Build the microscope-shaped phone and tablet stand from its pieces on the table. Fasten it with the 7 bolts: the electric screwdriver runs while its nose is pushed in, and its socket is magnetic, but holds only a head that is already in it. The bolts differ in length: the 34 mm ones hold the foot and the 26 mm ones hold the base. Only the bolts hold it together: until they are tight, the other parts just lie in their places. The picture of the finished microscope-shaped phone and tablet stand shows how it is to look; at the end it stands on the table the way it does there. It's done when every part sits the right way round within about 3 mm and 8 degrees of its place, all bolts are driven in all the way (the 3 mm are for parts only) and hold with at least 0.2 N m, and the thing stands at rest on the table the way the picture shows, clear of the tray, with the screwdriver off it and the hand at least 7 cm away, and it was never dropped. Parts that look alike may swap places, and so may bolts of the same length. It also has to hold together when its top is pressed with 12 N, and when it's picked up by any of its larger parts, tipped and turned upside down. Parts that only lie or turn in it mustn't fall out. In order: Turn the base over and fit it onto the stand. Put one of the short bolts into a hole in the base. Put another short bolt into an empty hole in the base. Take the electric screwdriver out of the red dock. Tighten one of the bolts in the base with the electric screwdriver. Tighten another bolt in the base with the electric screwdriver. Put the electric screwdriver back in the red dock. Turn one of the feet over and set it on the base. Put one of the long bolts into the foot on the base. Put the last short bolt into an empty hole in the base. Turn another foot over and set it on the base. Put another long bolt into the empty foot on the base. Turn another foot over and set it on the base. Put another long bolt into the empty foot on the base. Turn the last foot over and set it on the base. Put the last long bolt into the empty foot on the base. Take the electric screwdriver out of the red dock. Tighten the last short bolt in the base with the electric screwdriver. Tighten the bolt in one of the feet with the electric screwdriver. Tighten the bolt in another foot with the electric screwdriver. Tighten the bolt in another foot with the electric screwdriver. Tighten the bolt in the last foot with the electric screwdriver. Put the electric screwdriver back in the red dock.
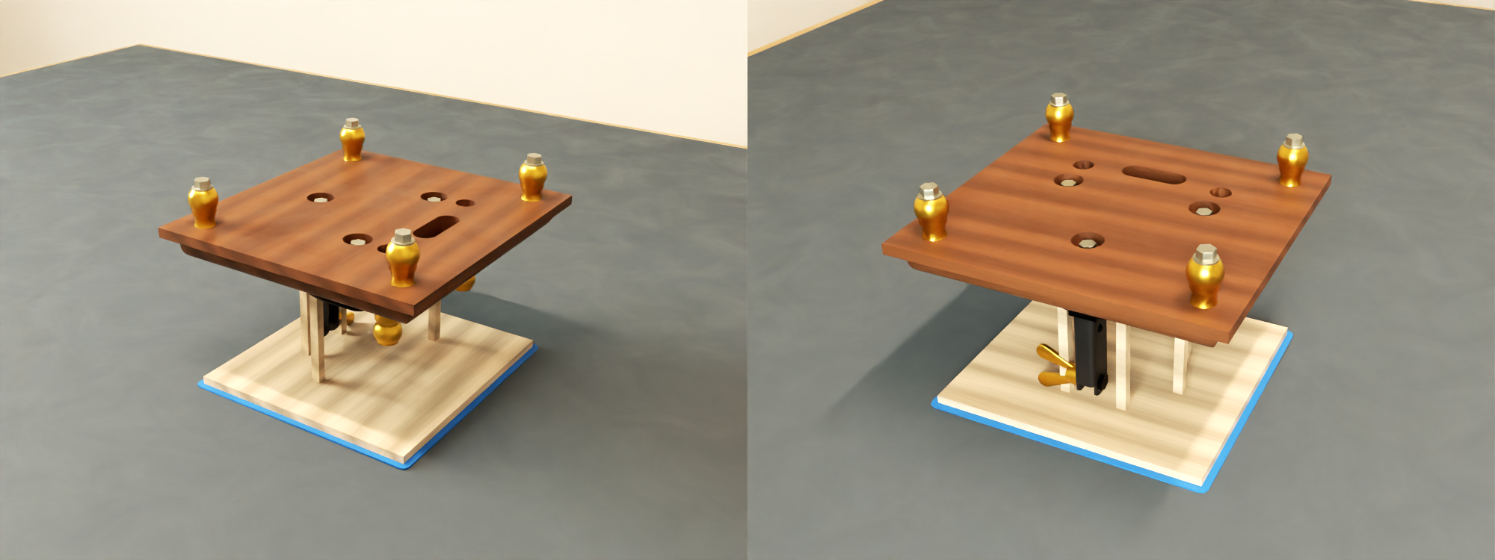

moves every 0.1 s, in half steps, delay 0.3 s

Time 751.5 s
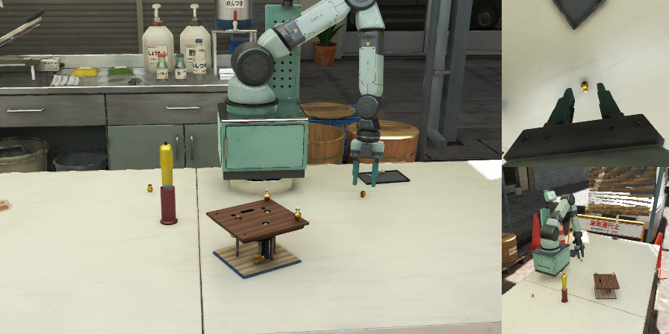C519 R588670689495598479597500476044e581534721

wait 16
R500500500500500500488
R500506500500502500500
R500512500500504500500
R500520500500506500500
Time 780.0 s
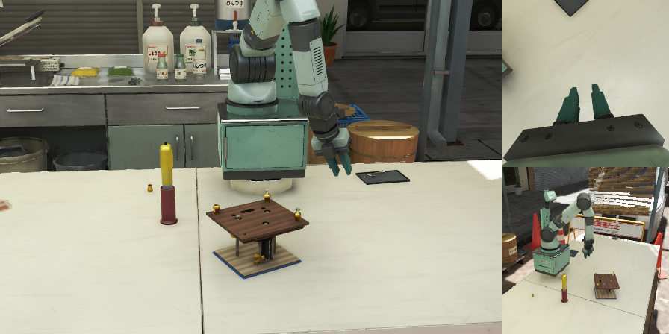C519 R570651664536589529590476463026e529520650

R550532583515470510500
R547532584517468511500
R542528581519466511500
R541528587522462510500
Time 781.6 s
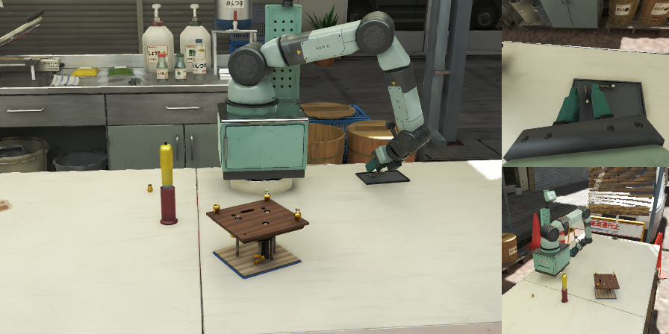C519 R601670728464565567588500547026e588557686

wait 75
R500502500500500500491
R501504498
R499508497
R497510496500498500500
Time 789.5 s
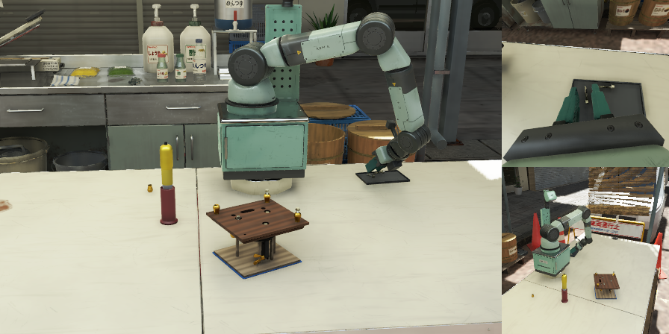C519 R601670728464564567588500547026e588557686

R497510496
R499510497
R501512498
R503512499
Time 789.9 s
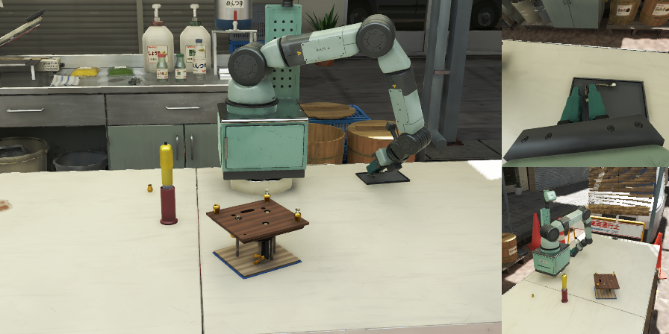C519 R600671728463564567588500548017e588559686

R501510498
R500508500
R500508500
R502506501
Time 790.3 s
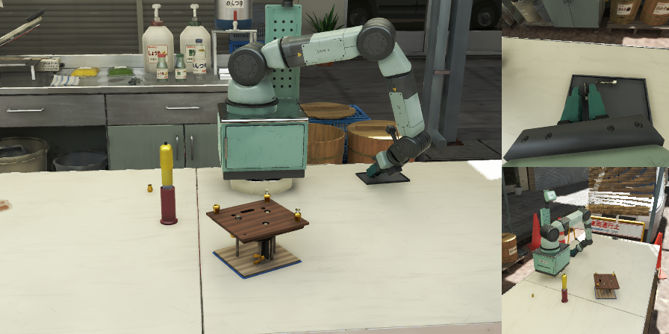C519 R601674727463564567588500548017e589561686

R500506500
R500500500
hold
hold
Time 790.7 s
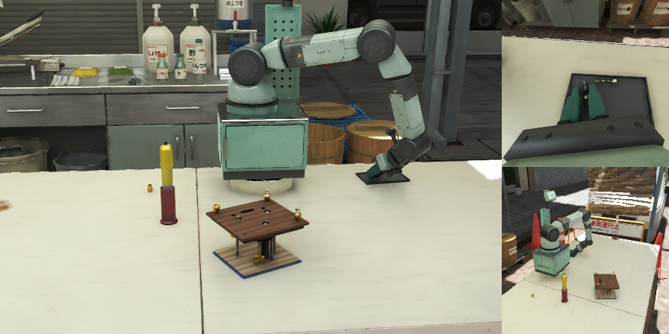C519 R601675727463564567588500548017e589562686

hold
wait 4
R500500500500500500483
hold
hold
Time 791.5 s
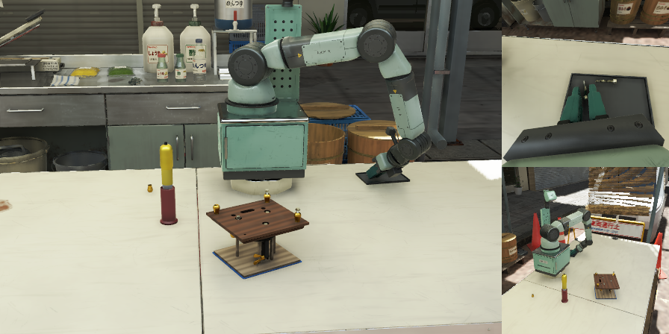C519 R601675727463564567588500548017e589562686

hold
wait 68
R500496500
R499488497
R497478489498498499500
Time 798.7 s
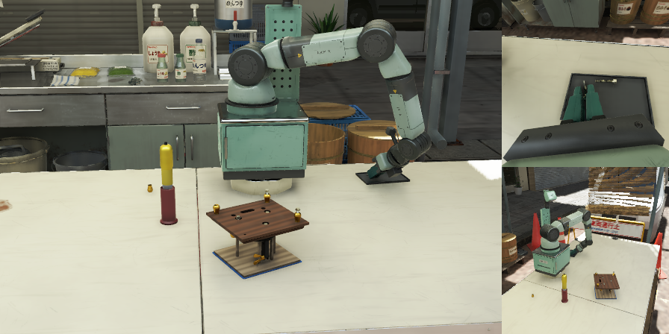C519 R601675727463564567588500548011e589562686

R491470470496496495500
R483468447493492492500
R474472424490490490500
R465476410488490489500
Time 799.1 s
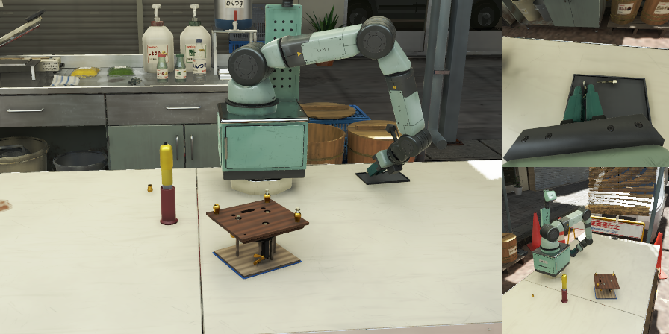C519 R600671726463565566587500549011e589560685

R465480410488490489500
R463478413490490490500
R460478411490490490500
R453476412490490490500
